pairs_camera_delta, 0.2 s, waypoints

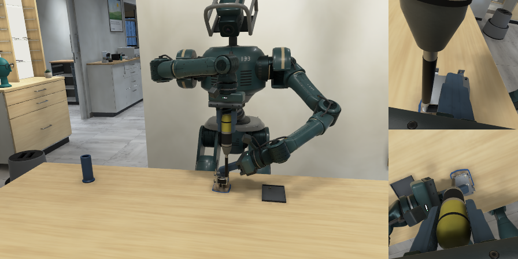R 107 -4 1060, 2 96 28, -94 -8 34, 35. L 103 142 1139, -84 33 43, 36 -27 89, 0. Base. Camera 530, -3 -96 -28

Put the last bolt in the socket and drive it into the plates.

R: position x=+0 y=-11 z=-3 rotation rx=+0.2 ry=+0.1 rz=-0.1 grip=-35 | L: position x=+1 y=+1 z=-1 rotation rx=-0.1 ry=+0.0 rz=-0.3 grip=+4
